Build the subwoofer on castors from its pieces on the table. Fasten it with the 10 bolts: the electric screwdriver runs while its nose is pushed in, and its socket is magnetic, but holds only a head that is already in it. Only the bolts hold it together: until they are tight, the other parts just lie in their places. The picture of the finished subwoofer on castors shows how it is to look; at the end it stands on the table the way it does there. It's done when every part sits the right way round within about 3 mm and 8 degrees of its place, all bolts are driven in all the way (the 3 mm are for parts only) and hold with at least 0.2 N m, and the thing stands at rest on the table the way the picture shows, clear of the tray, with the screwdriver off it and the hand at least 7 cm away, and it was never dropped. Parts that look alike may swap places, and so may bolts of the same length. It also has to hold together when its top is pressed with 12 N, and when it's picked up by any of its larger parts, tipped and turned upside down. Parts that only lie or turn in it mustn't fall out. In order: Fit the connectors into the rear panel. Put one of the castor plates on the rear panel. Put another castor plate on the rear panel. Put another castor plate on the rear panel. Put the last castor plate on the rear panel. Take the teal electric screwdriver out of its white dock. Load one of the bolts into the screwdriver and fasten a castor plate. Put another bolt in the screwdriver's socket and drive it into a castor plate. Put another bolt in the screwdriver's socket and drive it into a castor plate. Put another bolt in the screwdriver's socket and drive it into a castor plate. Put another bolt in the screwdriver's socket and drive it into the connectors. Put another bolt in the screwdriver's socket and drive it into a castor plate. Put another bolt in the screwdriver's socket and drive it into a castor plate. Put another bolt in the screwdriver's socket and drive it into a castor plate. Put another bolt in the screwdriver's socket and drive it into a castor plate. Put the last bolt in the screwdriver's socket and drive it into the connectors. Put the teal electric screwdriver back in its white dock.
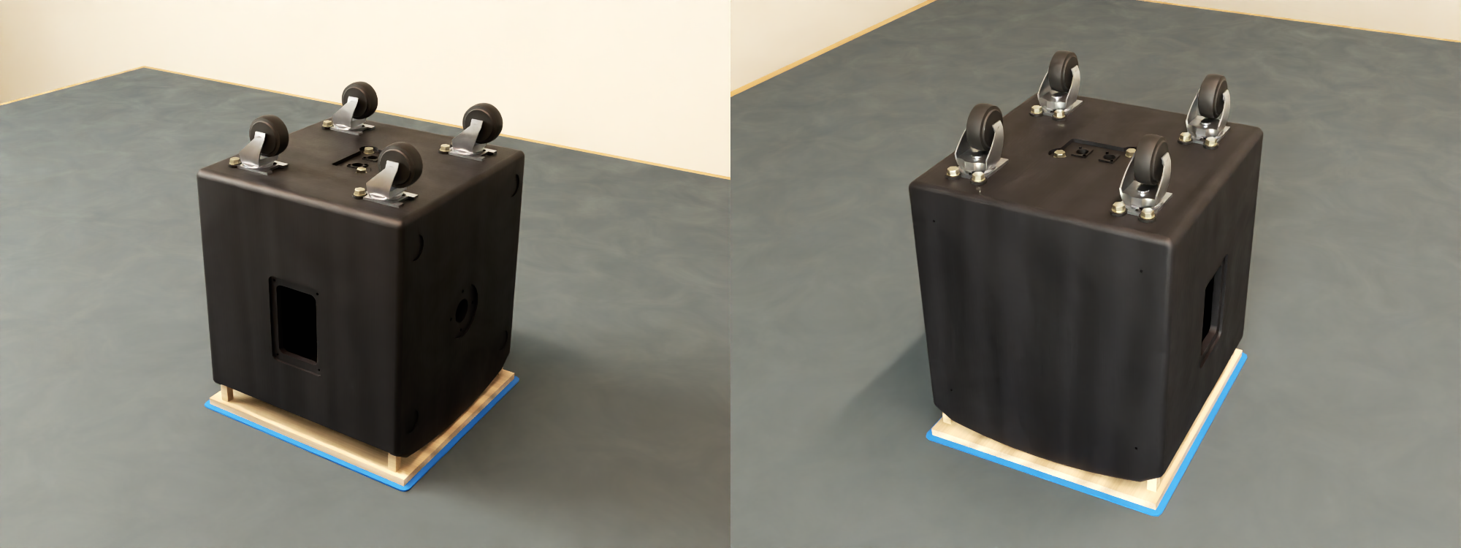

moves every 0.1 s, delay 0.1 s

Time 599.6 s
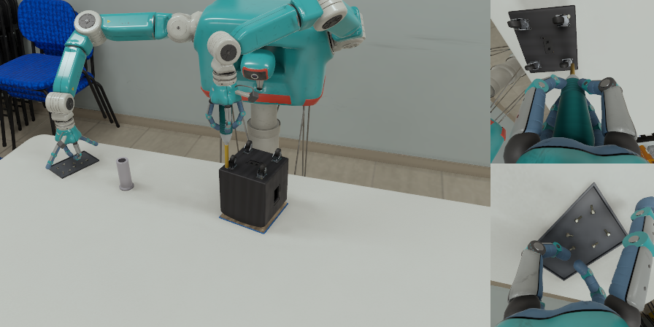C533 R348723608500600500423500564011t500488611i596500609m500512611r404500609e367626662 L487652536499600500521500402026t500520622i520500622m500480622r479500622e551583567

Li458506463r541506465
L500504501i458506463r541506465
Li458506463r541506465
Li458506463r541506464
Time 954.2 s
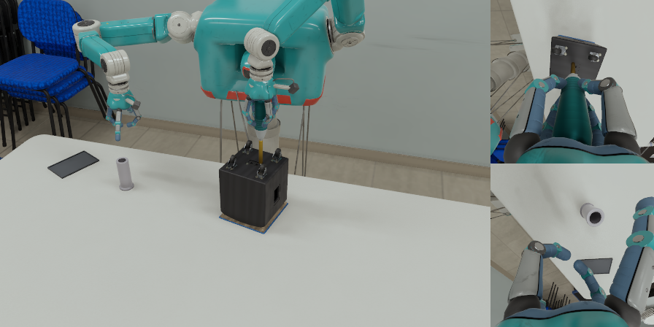C533 R403682589499600500400499500011t500488611i596500608m500512611r406500610e367629651 L510652543500600499545500411026t500520622i520500622m500480622r479500622e563563577

Li459503464m502540467r540503466
Li459503464m502540467r540503466
Li459503464m502540467r540503466
Li459503464m502540467r540503466
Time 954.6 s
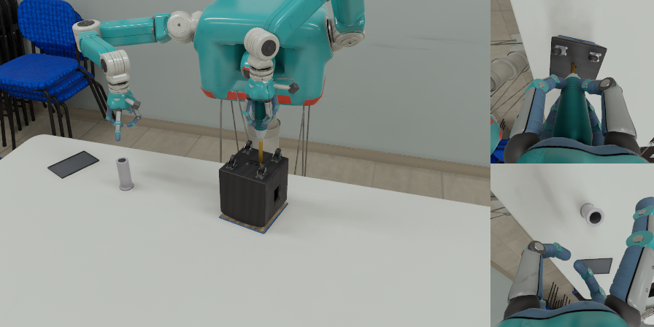C533 R403682589499600500400499500011t500488611i596500608m500512611r406500610e367629651 L510652543500600499545500411026t500520622i520500622m500480622r479500622e563563577

Li459503464m502540467r540503466
Li459503464m502540467r540503466
Li459503464m502540467r540503466
L501501501i459503464m502540467r540503466
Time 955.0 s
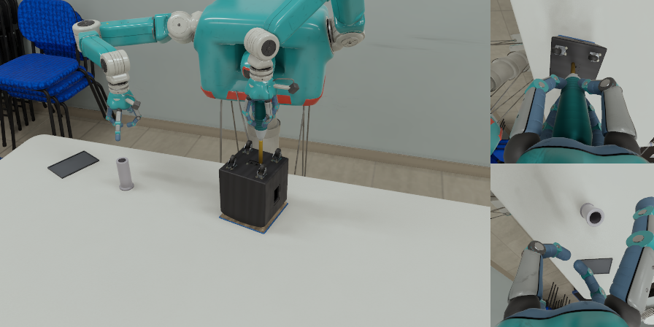C533 R403682589499600500400499500011t500488611i596500608m500512611r406500610e367629651 L510652543500600499545500411026t500520622i520500622m500480622r479500622e563563577

L501498501i459503464m502540467r540503466
L501498501i459503464m502540467r540503466
Li459503463m502540466r540503466
Li458503463m502540466r540503466
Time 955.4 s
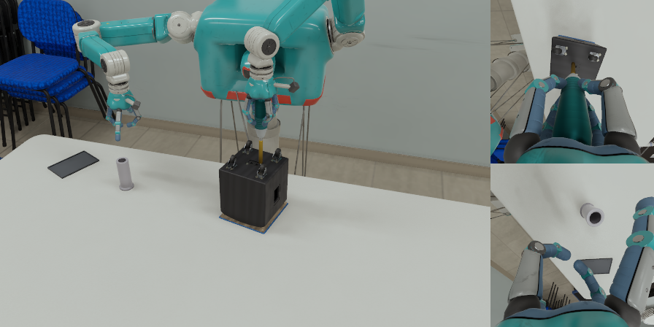C533 R403682589499600500400499500011t500488611i596500608m500512611r406500610e367629651 L510652543500600500545500411026t500520622i520500622m500480622r479500622e564563577

L501503500i459503463m502540466r540503466
L501504500i459503464m502540467r540503466
Li459503464m502540467r540503466
Li459503464m502540467r540503466
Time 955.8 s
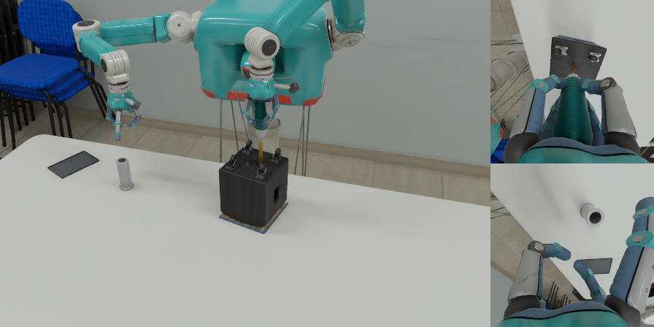C533 R403682589499600500400499500011t500488611i596500608m500512611r406500610e367629651 L511652542500600500545500411026t500520622i520500622m500480622r479500622e564563577

Li459503463m502540466r540503466
Li459503464m502540467r540503466
Li459503464m502540467r540503466
Li459503464m502540467r540503466
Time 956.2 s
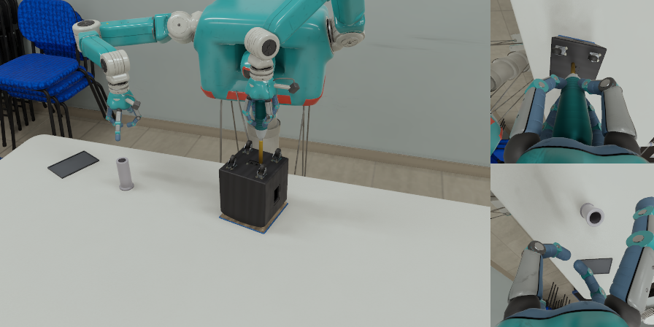C533 R403682589499600500400499500011t500488611i596500608m500512611r406500610e367629651 L511652542500600500545500411026t500520622i520500622m500480622r479500622e564563577

Li459503464m502540467r540503466
Li459503464m502540467r540503466
L500503501i459503463m502540466r540503466
Li459503464m502540467r540503466
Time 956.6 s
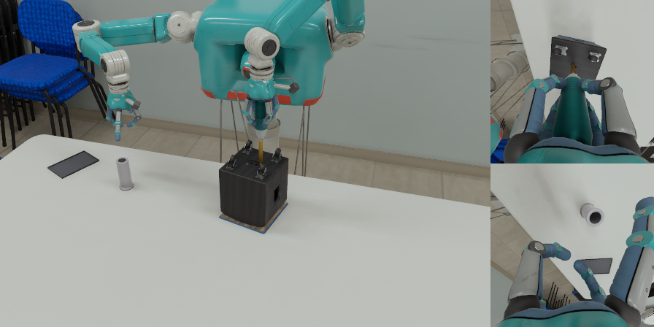C533 R403682589499600500400499500011t500488611i596500608m500512611r406500610e367629651 L510652542500600500545500411026t500520622i520500622m500480622r479500622e563563577

Li459503464m502540467r540503466
L501503501i459503464m502540467r540503466
Li459503464m502540467r540503466
Li459503464m502540467r540503466
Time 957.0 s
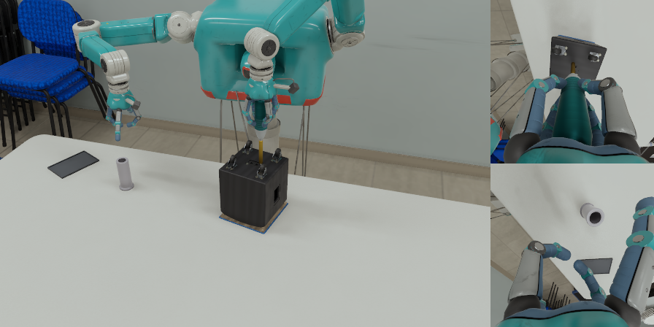C533 R403682589499600500400499500011t500488611i596500608m500512611r406500610e367629651 L510652543500600500545500411026t500520622i520500622m500480622r479500622e563563577

Li459503464m502540467r540503466
L501503500i459503464m502540467r540503466
Li459503464m502540467r540503466
Li459503464m502540467r540503466
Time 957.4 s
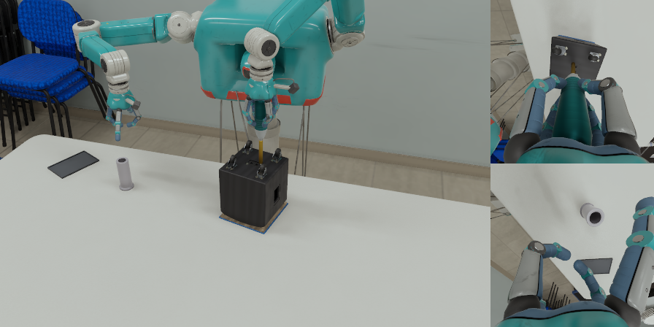C533 R403682589499600500400499500011t500488611i596500608m500512611r406500610e367629651 L510652542500600499545500411026t500520622i520500622m500480622r479500622e563563577

L501504501i459503464m502540467r540503466
Li459503464m502540467r540503466
L501503501i459503464m502540467r540503466
Li459503464m502540467r540503466
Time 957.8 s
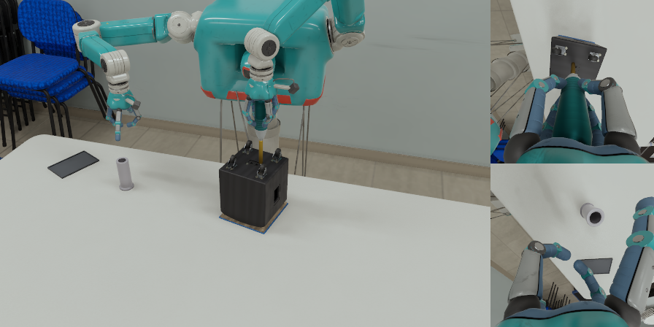C533 R403682589499600500400499500011t500488611i596500608m500512611r406500610e367629651 L510652543500600499545500411026t500520622i520500622m500480622r479500622e563563577

Li459503464m502540467r540503466
Li459503464m502540467r540503466
Li459503464m502540467r540503466
Li459503464m502540467r540503466
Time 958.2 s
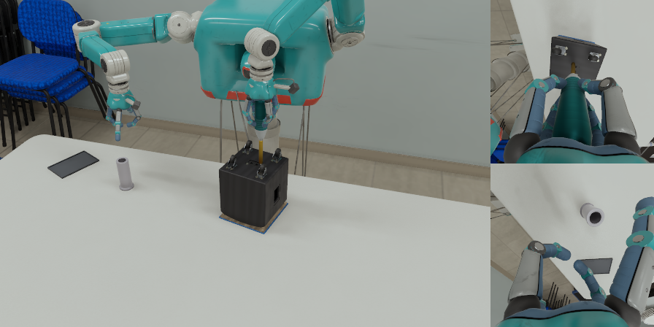C533 R403682589499600500400499500011t500488611i596500608m500512611r406500610e367629651 L510652543500600499545500411026t500520622i520500622m500480622r479500622e563563577

Li459503464m502540467r540503466
Li459503464m502540467r540503466
Li459503464m502540467r540503466
Li459503464m502540467r540503466
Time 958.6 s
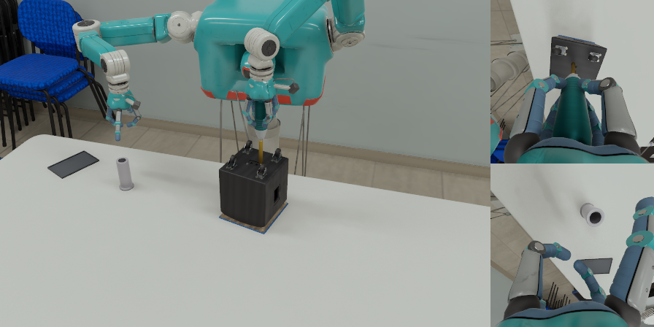C533 R403682589499600500400499500011t500488611i596500608m500512611r406500610e367629651 L510652543500600499545500411026t500520622i520500622m500480622r479500622e563563577

Li459503464m502540467r540503466
Li459503464m502540467r540503466
Li459503464m502540467r540503466e513512484
Li459503464m502540467r540503466
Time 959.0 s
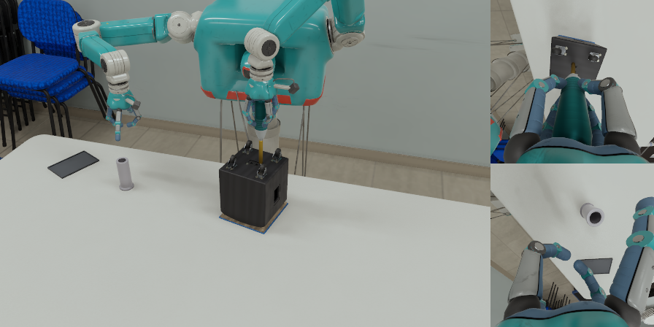C533 R403682589499600500400499500011t500488611i596500608m500512611r406500610e367629651 L510652543500600499545499411026t500520622i520500622m500480622r479500622e566564575

Lt501471480i459503463m502540466r540503466
Li459503464m502540467r540503466
L500501501t501470480i459503464m502540467r540503467
L501498500i459503464m502540467r540503467
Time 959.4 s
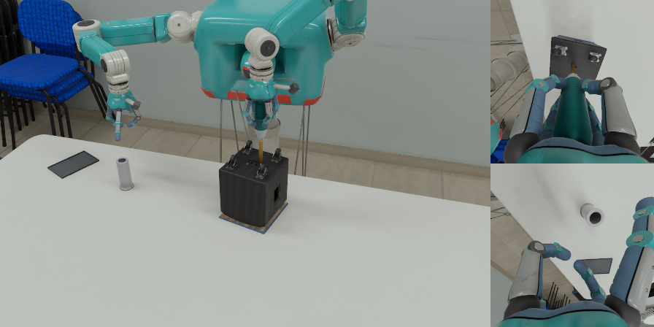C533 R403682589499600500400499500011t500488611i596500608m500512611r406500610e367629651 L510652543500600499545499411026t500520622i520500622m500480622r479500622e567565574

L501497500i459503464m502540467r540503467
Li458503463m502540466r540503466
Li458502463m502540466r540503466
Li459503463m502540466r540503466
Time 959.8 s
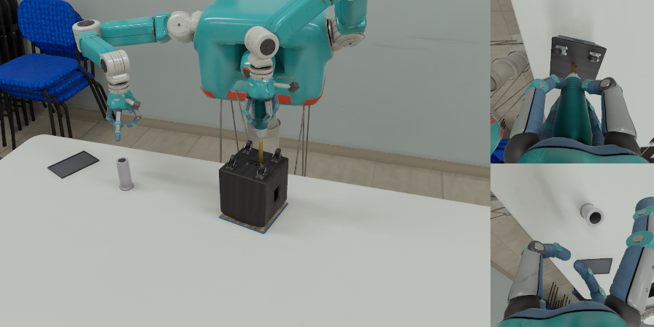C533 R403682589499600500400499500011t500488611i596500608m500512611r406500610e367629651 L510652543500600500545500411026t500520622i520500622m500480622r479500622e567565574

Li459503463m502540466r540503466
Li459503463m502540466r540503466
Li459503463m502540466r540503466
Li459503463m502540466r540503466
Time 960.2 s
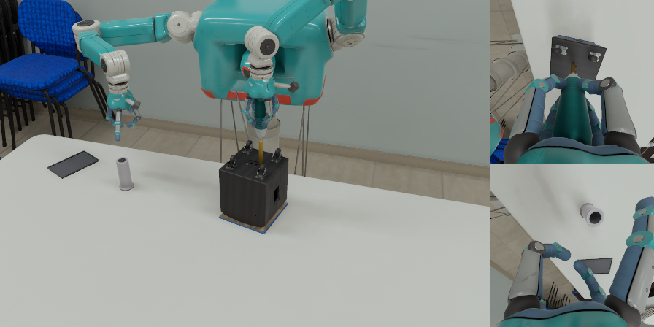C533 R403682589499600500400499500011t500488611i596500608m500512611r406500610e367629651 L510652542500600500545500411026t500520622i520500622m500480622r479500622e567565574

Li459503463m502540466r540503466
Li459502463m502540466r540503466
Li459502463m502540466r540503466
Li459502463m502540466r540503466
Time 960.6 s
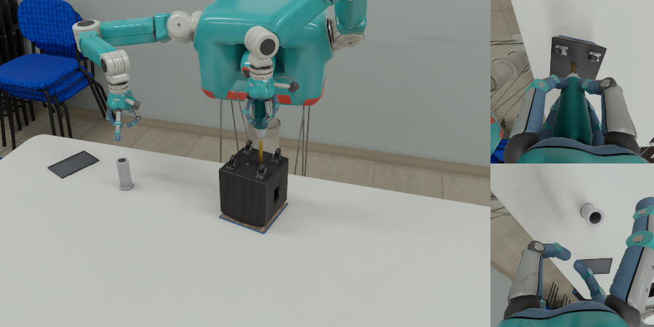C533 R403682589499600500400499500011t500488611i596500608m500512611r406500610e367629651 L510652542500600500545500411026t500520622i520500622m500480622r479500622e567565574

Li459502463m502540466r540503466
Li459502463m502540466r540503466
Li459502463m502540466r540503466
Li459502463m502540466r540503466
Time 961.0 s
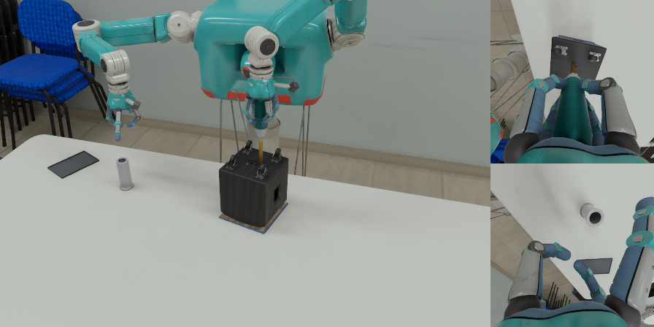C533 R403682589499600500400499500011t500488611i596500608m500512611r406500610e367629651 L510652542500600500545500411026t500520622i520500622m500480622r479500622e567565574

Li459502463m502540466r540503466
Li459502463m502540466r540503466
Li459502463m502540466r540503466
Li459502463m502540466r540503466
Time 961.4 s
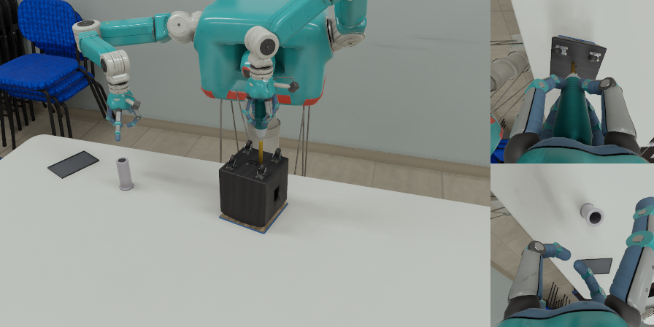C533 R403682589499600500400499500011t500488611i596500608m500512611r406500610e367629651 L510652542500600500545500411026t500520622i520500622m500480622r479500622e567565574

Li459502463m502540466r540503466
Li459502463m502540466r540503466
Li459502463m502540466r540503466
Li459502463m502540466r540503466
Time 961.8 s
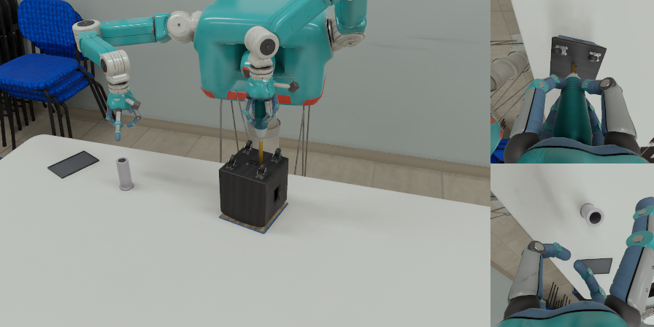C533 R403682589499600500400499500011t500488611i596500608m500512611r406500610e367629651 L510652542500600500545500411026t500520622i520500622m500480622r479500622e567565574

Li459502463m502540466r540503466
Li459502463m502540466r540503466
Li459502463m502540466r540503466
Li459502463m502540466r540503466
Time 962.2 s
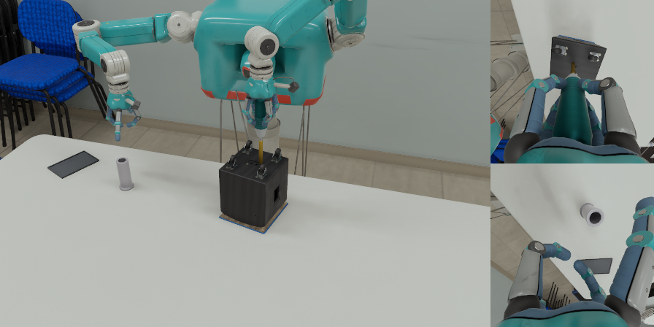C533 R403682589499600500400499500011t500488611i596500608m500512611r406500610e367629651 L510652542500600500545500411026t500520622i520500622m500480622r479500622e567565574

Li459502463m502540466r540503466
Li459502463m502540466r540503466
Li459502463m502540466r540503466
Li459502463m502540466r540503466
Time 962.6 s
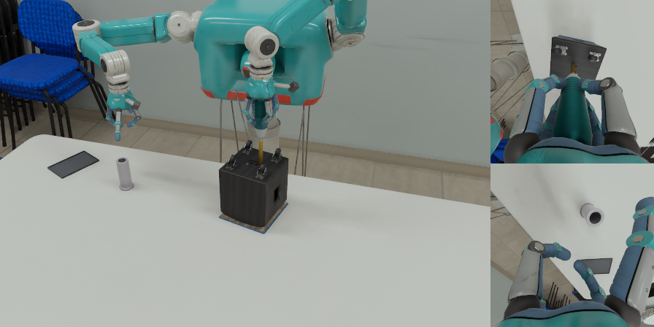C533 R403682589499600500400499500011t500488611i596500608m500512611r406500610e367629651 L510652542500600500545500411026t500520622i520500622m500480622r479500622e567565574

Li459502463m502540466r540503466
Li459502463m502540466r540503466
Li459502463m502540466r540503466
Li459502463m502540466r540503466
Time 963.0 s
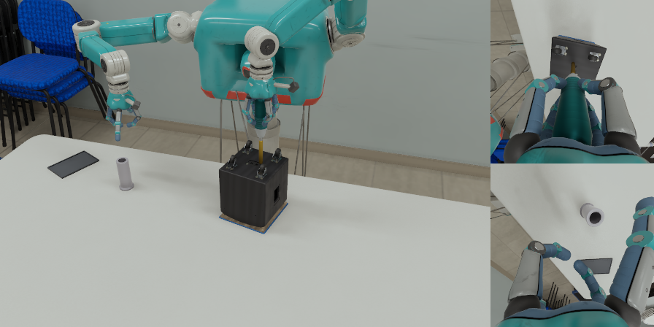C533 R403682589499600500400499500011t500488611i596500608m500512611r406500610e367629651 L510652542500600500545500411026t500520622i520500622m500480622r479500622e567565574

Li459502463m502540466r540503466
Li459502463m502540466r540503466
Li459502463m502540466r540503466
Li459502463m502540466r540503466
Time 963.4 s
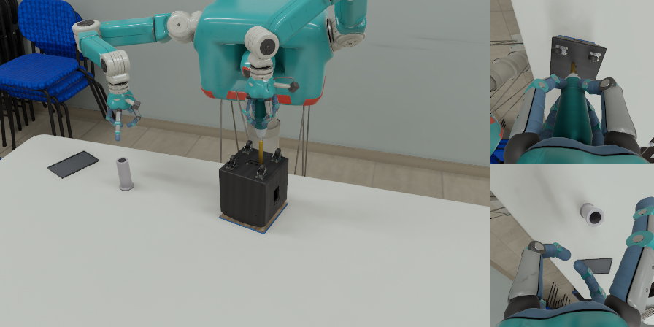C533 R403682589499600500400499500011t500488611i596500608m500512611r406500610e367629651 L510652542500600500545500411026t500520622i520500622m500480622r479500622e567565574

Li459502463m502540466r540503466
Li459502463m502541466r540503466
Li459502463m502541466r540503466
Li459502463m502540466r540503466
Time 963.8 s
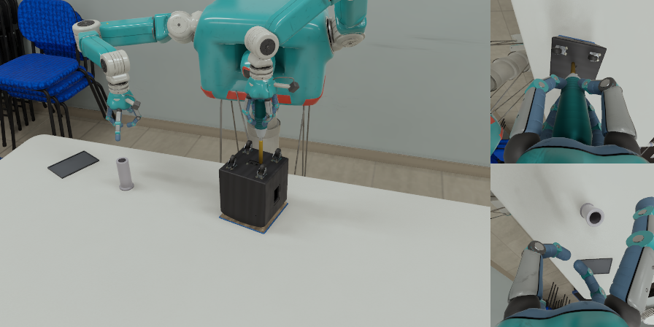C533 R403682589499600500400499500011t500488611i596500608m500512611r406500610e367629651 L510652542500600500545500411026t500520622i520500622m500480622r479500622e567565574

Li459502463m502540466r540503466
Li459502463m502541466r540503466
Li459502463m502541466r540503466
Li459502463m502541466r540503466
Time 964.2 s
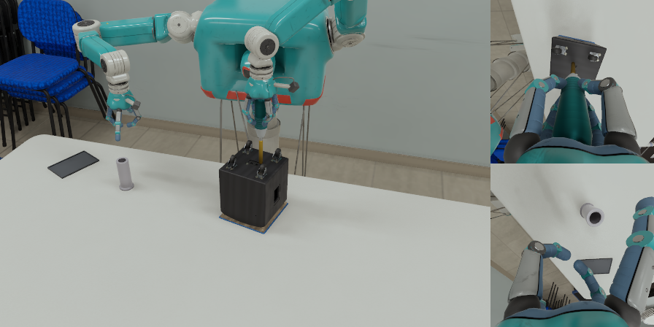C533 R403682589499600500400499500011t500488611i596500608m500512611r406500610e367629651 L510652542500600500545500411026t500520622i520500622m500480622r479500622e567565574

Li459502463m502541466r540503466
Li459502463m502541466r540503466
Li459502463m502541466r540503466
Li459502463m502541466r540503466
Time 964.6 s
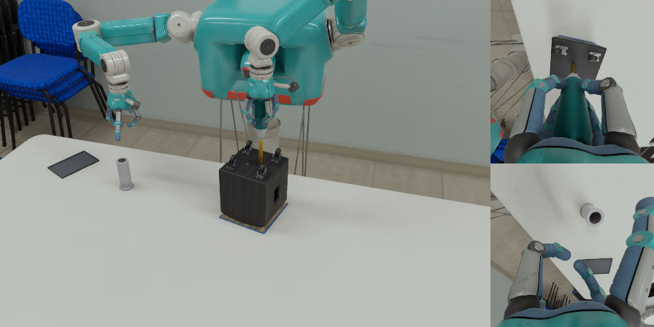C533 R403682589499600500400499500011t500488611i596500608m500512611r406500610e367629651 L510652542500600500545500411026t500520622i520500622m500480622r479500622e567565574

Li459502463m502541466r540503466
Li459502463m502541466r540503466
Li459502463m502541466r540502466
Li459502463m502541466r540502466
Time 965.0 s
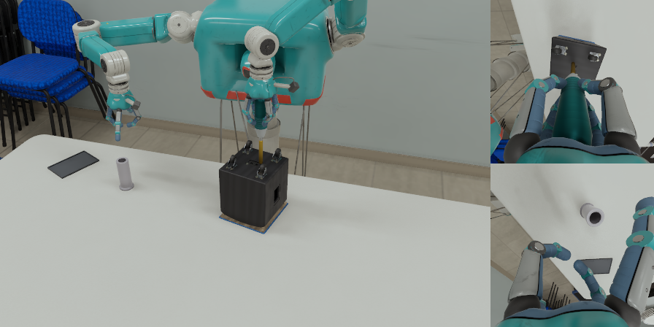C533 R403682589499600500400499500011t500488611i596500608m500512611r406500610e367629651 L510652542500600500545500411026t500520622i520500622m500480622r479500622e567565574

Li459502463m502541466r540502466
Li459502463m502541466r540502466
Li459502463m502541466r540502466
Li459502463m502541466r540502466
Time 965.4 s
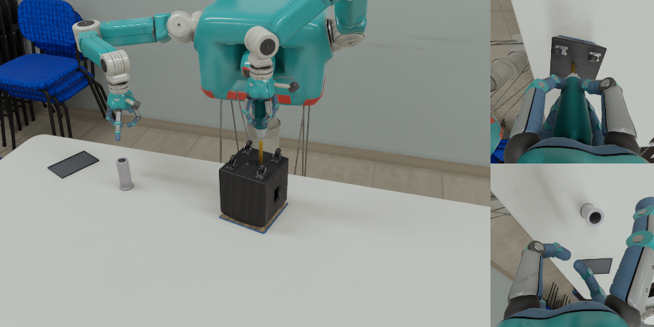C533 R403682589499600500400499500011t500488611i596500608m500512611r406500610e367629651 L510652542500600500545500411026t500520622i520500622m500480622r479500622e567565574

Li459502463m502541466r540502466
Li459502463m502541466r540502466
Li459502463m502541466r540502466
Li459502463m502541466r540502466
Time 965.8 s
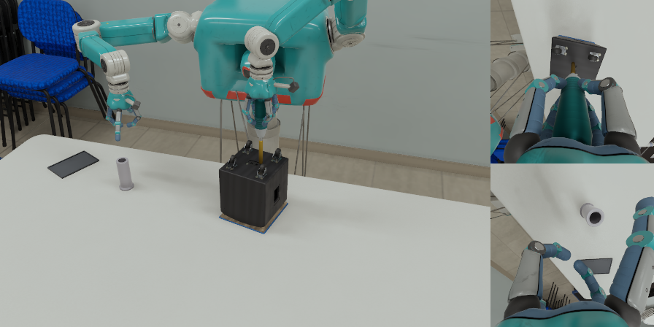C533 R403682589499600500400499500011t500488611i596500608m500512611r406500610e367629651 L510652542500600500545500411026t500520622i520500622m500480622r479500622e567565574

Li459502463m502541466r540502466
Li459502464m502541466r540502466
Li459502464m502541466r540502466
Li459502463m502541466r540502466
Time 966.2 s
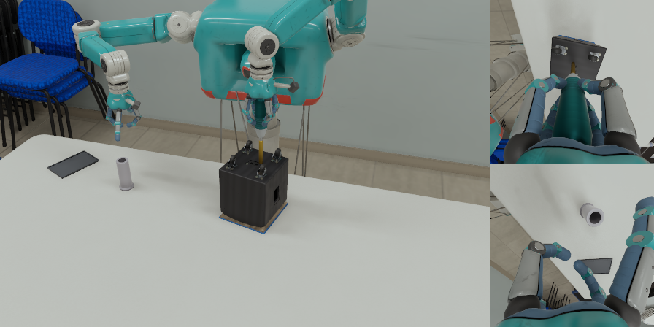C533 R403682589499600500400499500011t500488611i596500608m500512611r406500610e367629651 L510652542500600500545500411026t500520622i520500622m500480622r479500622e567565574

Li458502463m502541466r540502466
Li459502463m502541466r540502466
Li459502463m502541466r540502466
Li459502463m502541466r540502466
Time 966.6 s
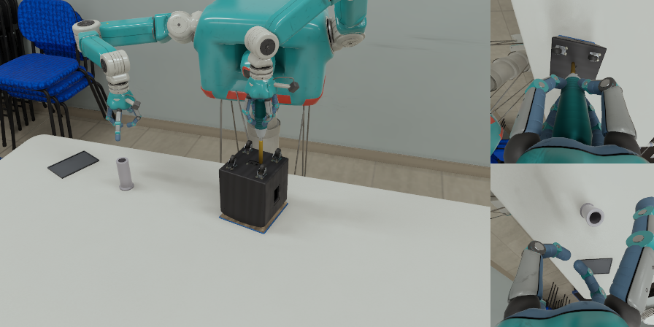C533 R403682589499600500400499500011t500488611i596500608m500512611r406500610e367629651 L510652542500600500545500411026t500520622i520500622m500480622r479500622e567565574

Li459502463m502541466r540502466
Li459502463m502541466r540502466
Li459502464m502541466r540502466
Li459502464m502541466r540502466
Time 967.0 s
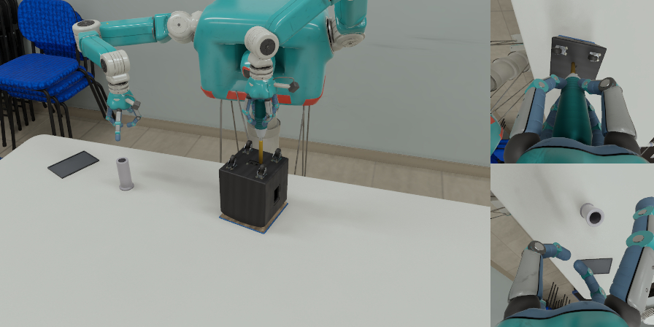C533 R403682589499600500400499500011t500488611i596500608m500512611r406500610e367629651 L510652542500600500545500411026t500520622i520500622m500480622r479500622e567565574

Li459502463m502541466r540502466
Li458502463m502541466r540502466
L501498500i459502463m502541466r540502466
L501497500i459502463m502541466r540502466
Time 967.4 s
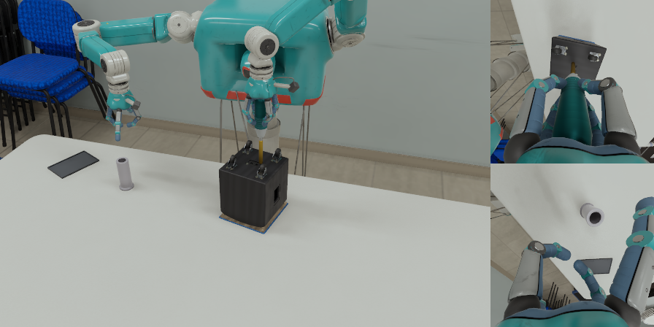C533 R403682589499600500400499500011t500488611i596500608m500512611r406500610e367629651 L511651542500600500545500411026t500520622i520500622m500480622r479500622e567565574

L501496500i458502463m502541466r540502466
L500494501i458502463m502541466r540502466
L500492501i459502463m502541466r540502466
L500490501i459502463m502541466r540502466
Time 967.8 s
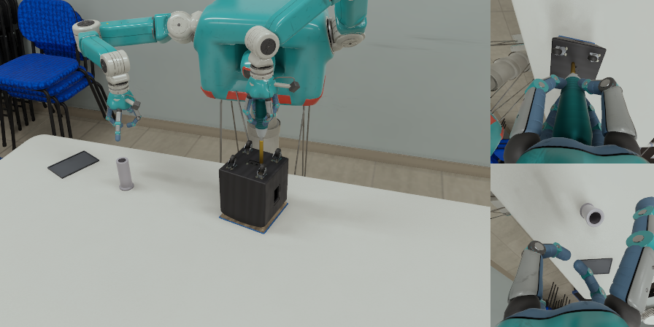C533 R403682589499600500400499500011t500488611i596500608m500512611r406500610e367629651 L511651542500600500545500411026t500520622i520500622m500480622r479500622e568565574

L500489501i459502463m502541466r540502466
L500488502i458502463m502541466r540502466
L500488502i458502463m502541466r540502466
L500489501i459502463m502541466r540502466
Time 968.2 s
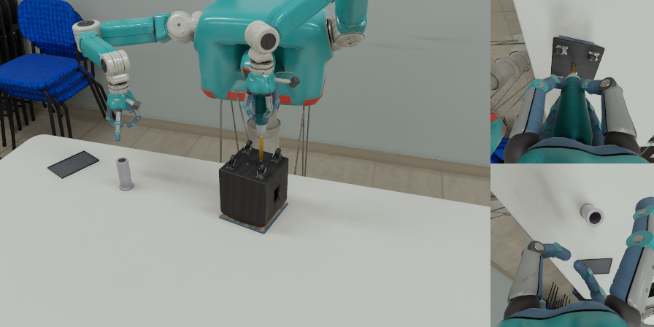C533 R403682589499600500400499500011t500488611i596500608m500512611r406500610e367629651 L511647542500600500545500411026t500520622i520500622m500480622r479500622e568563575

L500491501i459502463m502541466r540502466
Li459502463m502541466r540502466
L500496501i458502463m502541466r540502466
Li458502463m502541466r540502466
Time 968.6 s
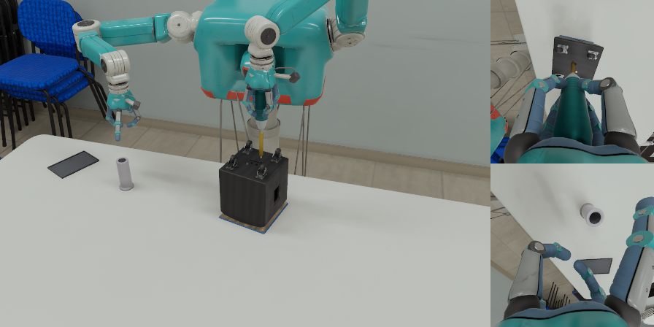C533 R403682589499600500400499500011t500488611i596500608m500512611r406500610e367629651 L511645543500600500545500411026t500520622i520500622m500480622r479500622e569563575

Li459502463m502541466r540502466
Li459502463m502541466r540502466
Li459502463m502541466r540502466
Li458502463m502541466r540502466
Li458502463m502541466r540502466
Li459502463m502541466r540502466
Li459502463m502541466r540502466
Li459502463m502541466r540502466
Li458502463m502541466r540502466
Li458502463m502541466r540502466
Li459502463m502541466r540502466
Li459502464m502541466r540502466
Li459502463m502541466r540502466
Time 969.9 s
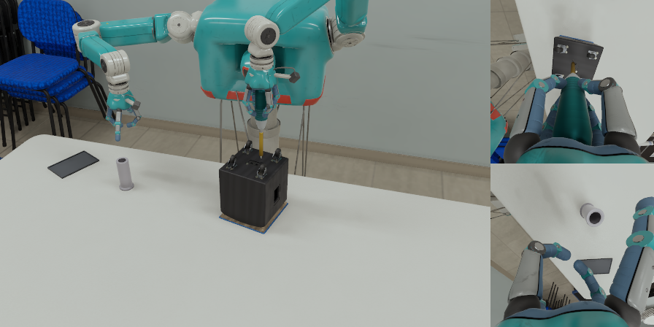C533 R403682589499600500400499500011t500488611i596500608m500512611r406500610e367629651 L511645543500600500545500411026t500520622i520500622m500480622r479500622e569563575

Li458502463m502541466r540502466
Li458502463m502541466r540502466
Li459502463m502541466r540502466
Li459502464m502541466r540502466
Li459502463m502541466r540502466
Li458502463m502541466r540502466
Li458502463m502541466r540502466
Li459502463m502541466r540502466
Li459502464m502541466r540502466
Li459502463m502541466r540502466
Li458502463m502541466r540502466
Li458502463m502541466r540502466
Li459502463m502541466r540502466
Li459502464m502541466r540502466
Li459502463m502541466r540502466
Li458502463m502541466r540502466
Li458502463m502541466r540502466
Li459502463m502541466r540502466
Li459502464m502541466r540502466
Li459502463m502541466r540502466
Li458502463m502541466r540502466
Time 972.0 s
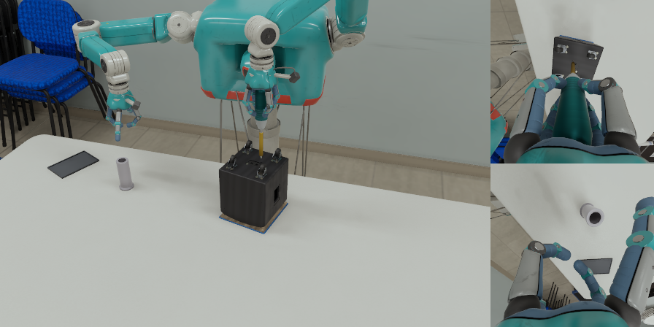C533 R403682589499600500400499500011t500488611i596500608m500512611r406500610e367629651 L511645543500600500545500411026t500520622i520500622m500480622r479500622e569563575

Li458502463m502541466r540502466
Li459502463m502541466r540502466
Li459502464m502541466r540502466
Li459502463m502541466r540502466
Li458502463m502541466r540502466
Li458502463m502541466r540502466
Li459502463m502541466r540502466
Li459502464m502541466r540502466
Li459502463m502541466r540502466
Li458502463m502541466r540502466
Li458502463m502541466r540502466
Li459502463m502541466r540502466
Li459502464m502541466r540502466
Li459502463m502541466r540502466
L500500500i458502463m502541466r540502466
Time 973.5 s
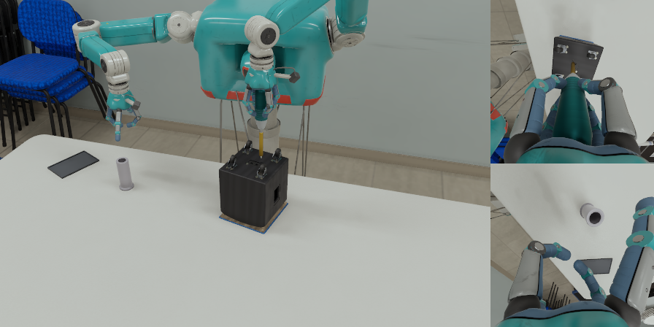C533 R403682589499600500400499500011t500488611i596500608m500512611r406500610e367629651 L511645543500600500545500411026t500520622i520500622m500480622r479500622e569563575

L500502500i458502463m502541466r540502466
L501505501i459502463m502541466r540502466
L501506501i459502464m502541466r540502466
L501505501i458502463m502541466r540502466
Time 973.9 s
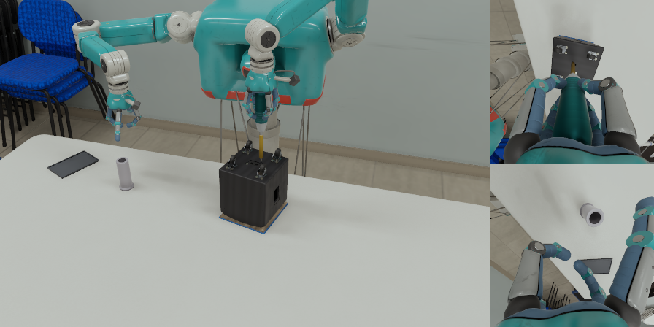C533 R403682589499600500400499500011t500488611i596500608m500512611r406500610e367629651 L511648542500600500545500411026t500520622i520500622m500480622r479500622e568564575

L500503501i458502463m502541466r540502466
Li458502463m502541466r540502466
Li459502464m502541466r540502466
Li459502464m502541466r540502466
